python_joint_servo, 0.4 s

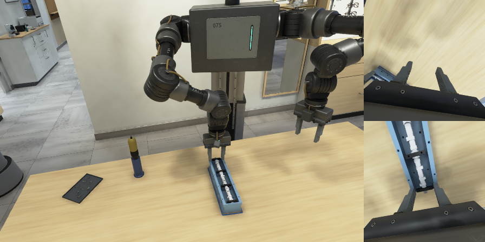R joints 75 3 -122 107 -63 -23 -1, 346 -64 65, 0 0 -100, 23 -97 1, 46. L joints 97 41 -114 129 -72 -8 129, 400 270 227, 0 0 -100, 73 69 0, 60. Torso joints 841. Base. Camera 1174 -75 744, -85 -13 -51, -12 99 -7
right.servo_j([1.316, 0.056, -2.124, 1.869, -1.091, -0.403, -0.011])
right.gripper.move(0.046)
left.servo_j([1.686, 0.722, -1.985, 2.252, -1.250, -0.143, 2.247])
left.gripper.move(0.060)
torso.move(0.841)
base.move(0.000, 0.000, 0.000)

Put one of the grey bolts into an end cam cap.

right.servo_j([1.336, 0.059, -2.113, 1.896, -1.107, -0.394, 0.007])
